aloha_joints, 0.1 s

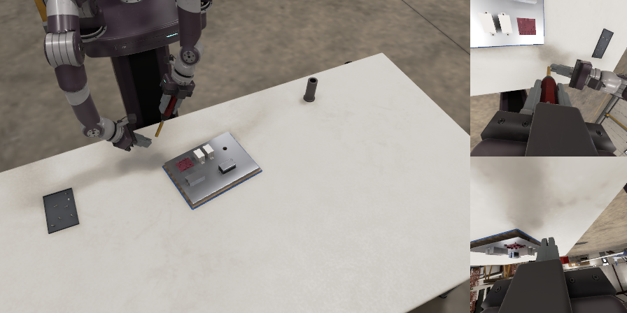R joints 17 52 54 76 75 42 -4, 336 -123 64, -1 68 -73, -100 0 0, 2. L joints -22 15 54 95 79 25 -55, 347 -29 208, 0 -44 -90, -3 -90 44, 30. Torso joints 819. Base. Camera 1300 -242 1193, -55 27 -79, 42 91 2
[-0.389, 0.270, 0.937, 1.659, 1.387, 0.435, -0.960, 0.32, 0.303, 0.913, 0.950, 1.329, 1.317, 0.736, -0.068, 0.02, 0.819, 0.000, 0.000, 0.000]

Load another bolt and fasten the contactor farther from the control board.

[-0.384, 0.240, 0.975, 1.664, 1.430, 0.449, -0.988, 0.00, 0.291, 0.916, 0.955, 1.324, 1.334, 0.737, -0.072, 0.00, 0.819, 0.000, 0.000, 0.000]
